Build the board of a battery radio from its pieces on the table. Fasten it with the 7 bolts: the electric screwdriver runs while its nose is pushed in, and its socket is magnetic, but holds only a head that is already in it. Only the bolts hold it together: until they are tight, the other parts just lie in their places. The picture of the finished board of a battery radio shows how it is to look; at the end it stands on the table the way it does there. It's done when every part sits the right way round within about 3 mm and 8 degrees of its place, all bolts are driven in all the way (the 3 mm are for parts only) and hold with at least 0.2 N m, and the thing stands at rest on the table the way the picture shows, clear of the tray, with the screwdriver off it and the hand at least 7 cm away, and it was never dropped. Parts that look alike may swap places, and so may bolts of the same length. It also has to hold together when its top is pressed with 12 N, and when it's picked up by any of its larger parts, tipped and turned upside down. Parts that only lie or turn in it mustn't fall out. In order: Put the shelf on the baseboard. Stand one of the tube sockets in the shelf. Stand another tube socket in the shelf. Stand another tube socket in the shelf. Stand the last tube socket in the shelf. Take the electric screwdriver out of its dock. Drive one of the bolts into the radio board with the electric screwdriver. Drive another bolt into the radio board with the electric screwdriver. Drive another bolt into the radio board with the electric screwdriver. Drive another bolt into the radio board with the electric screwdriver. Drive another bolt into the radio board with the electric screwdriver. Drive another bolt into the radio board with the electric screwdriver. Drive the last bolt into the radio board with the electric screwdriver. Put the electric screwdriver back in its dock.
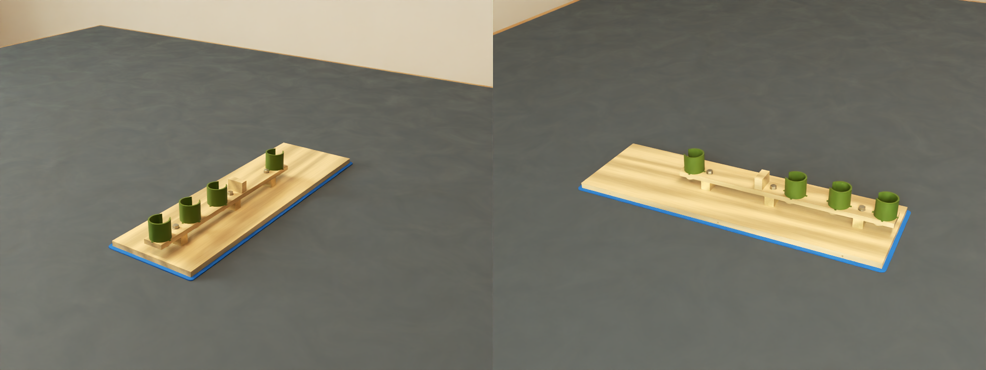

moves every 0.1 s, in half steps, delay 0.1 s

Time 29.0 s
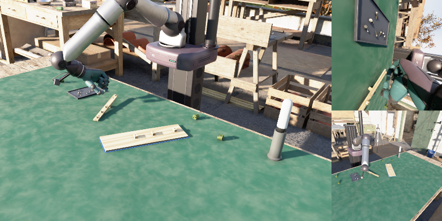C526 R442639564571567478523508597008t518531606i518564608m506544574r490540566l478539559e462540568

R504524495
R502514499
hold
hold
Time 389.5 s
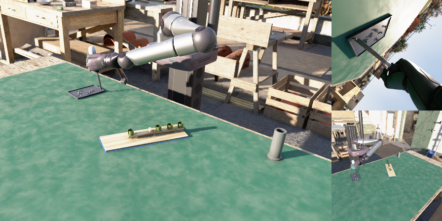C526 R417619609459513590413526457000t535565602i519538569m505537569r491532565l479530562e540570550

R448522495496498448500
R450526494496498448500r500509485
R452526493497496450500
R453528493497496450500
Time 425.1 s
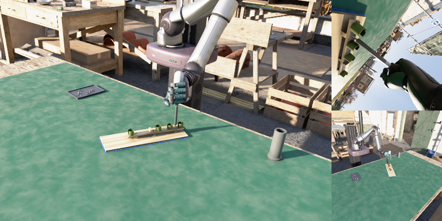C526 R502611498414504450551508414000t535565602i520538569m506536569r491531564l478530562e568530581

R498500501m499508487e508508498
R498502501r499510490
R499502503
R499502503
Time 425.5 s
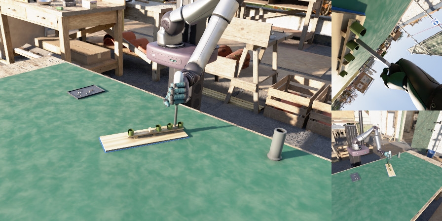C526 R502611497414504450551508414000t535565602i520538569m505537569r491531564l478530562e569531581

hold
hold
Rm500508486r499510490
hold
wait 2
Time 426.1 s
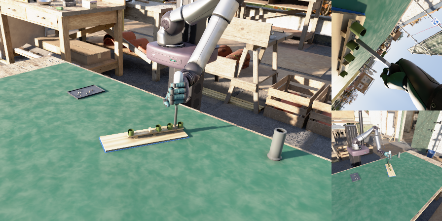C526 R502611497414504450551508414000t535565602i520538569m505536569r491531564l478530562e569531581

hold
Rr498510490
Rm501508486
hold
hold
Ri502507486
hold
hold
Rt498505496r499511490
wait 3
Rm500508487
hold
R500500504r499510490
R500496504
R500494504
Rt499505498
hold
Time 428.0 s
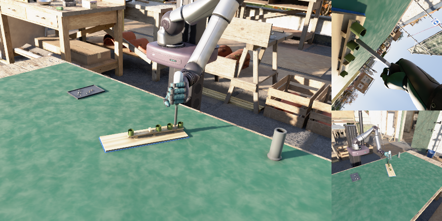C526 R502611498414505450551508414000t535566601i520538569m506537569r491531565l478530562e569530581

R499496503
R499500503t498505497i501508486
Rm499508486
R501504502
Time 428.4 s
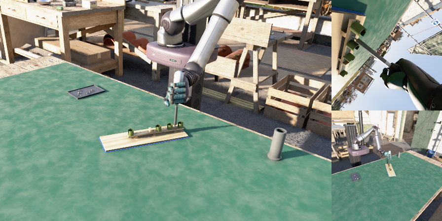C526 R502611498414504450551508414000t536565602i520538569m506537569r491531565l478530562e569530581

hold
hold
Rr500510489
R499498503
Rm500508486
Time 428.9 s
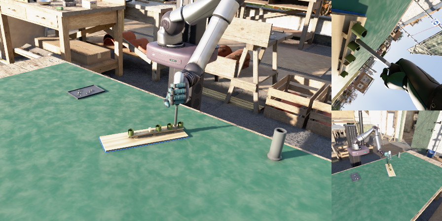C526 R502612498414504450551508414000t535566601i520538569m506537569r491531565l478530562e569531581

hold
hold
Rt498505496
Rr499511490
hold
hold
hold
Rm501508487
Rr498510490
hold
Rt499504498
hold
hold
Ri501507485m500508486
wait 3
R499500503
hold
R499502503
R500500504
R498500505m499508487
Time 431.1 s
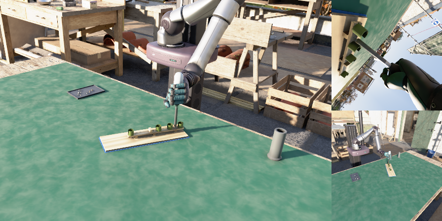C526 R502612498414504450551508414000t535565602i520538569m506536569r491531565l478530562e569531581

R498498505r499511490
Ri501508486
R497496504
hold
hold
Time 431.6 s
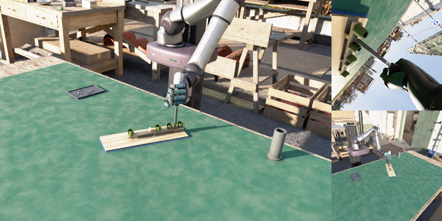C526 R502612498414504450551508414000t535565602i520538569m505537569r491531565l478530562e569532581

Rm500508486
hold
hold
hold
hold
Rr500510489
hold
hold
Rm501508487
hold
hold
Rt498505498r499510490
hold
hold
Rt498505497m500508486
hold
Rr498510490
hold
hold
Rt498505496
hold
hold
Rm499508487
hold
Ri502508486r499511490
Rt499505497
hold
hold
Rm500508486
hold
hold
hold
Ri501508486
hold
Rt498505498
hold
Rm501508487
hold
hold
Rt498505496
Rl501510487
hold
Rm500508486
hold
Rr499510490
Rl500509486
hold
Rt499505497
hold
Rm499508486
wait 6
Rm500508487
Ri501508487
Rt498505498r499510489l500509486
hold
hold
hold
R499498503
R499500503
R499502503t498505496m501508486
R499506503
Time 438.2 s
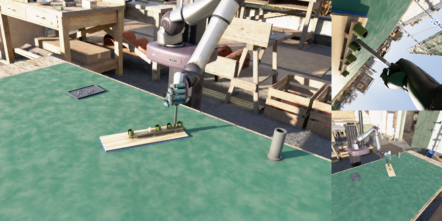C526 R502612498414504450551508414000t535565603i520538569m505537569r491531564l478530562e569531581

R499506503
R499508503
R499510503r499511490
R499512503
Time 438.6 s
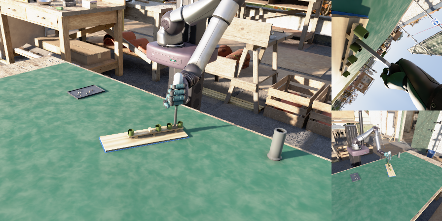C526 R502613498414504450551508414000t535565602i520538569m506536569r491531564l478530562e569532580

Ri502508486
R499508503m500508486
hold
Rt499505497
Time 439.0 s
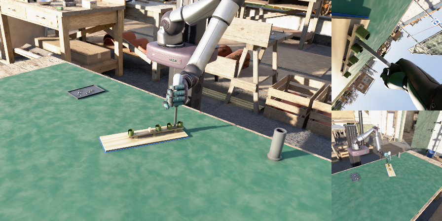C526 R502614498414505450551508414000t535565602i520538569m506536569r491531565l478530562e569532580

hold
R501506502
hold
R502508504
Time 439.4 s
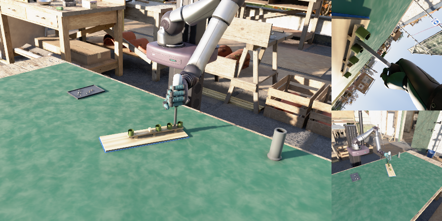C526 R502614498414505450551508414000t536565602i520538569m506536569r491531565l478530562e569532580

hold
R502508504i501508486
hold
R501508502
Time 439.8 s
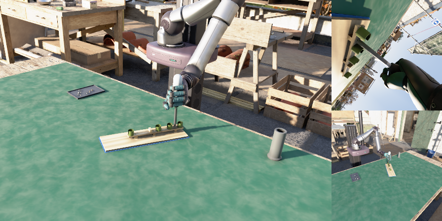C526 R502614498414505450551508414000t535565602i520538569m506536569r491531565l478530562e569533580

Rm500508486
R500510504
hold
hold
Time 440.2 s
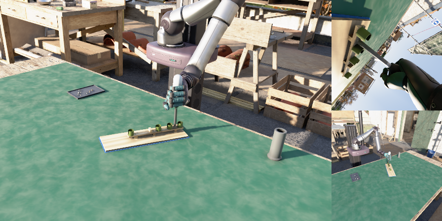C526 R502615498414505450551508414000t535565602i520538569m505536569r491531565l478530562e569533579

hold
hold
hold
hold
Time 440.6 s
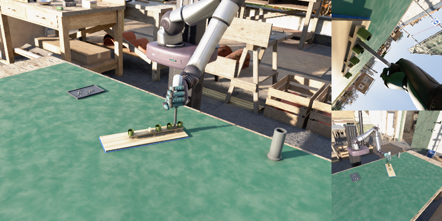C526 R502615498414505450551508414000t535565602i520538569m505536569r491531565l478530562e569533579

R501508502t498504498
R499510503
hold
hold
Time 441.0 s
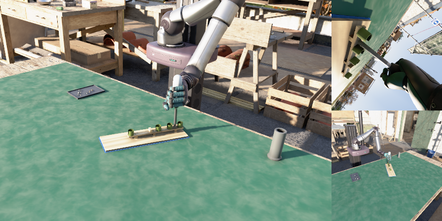C526 R502615498414505450551508414000t535565602i520538569m505536569r491531565l478530562e569533579

R500510504
hold
hold
hold
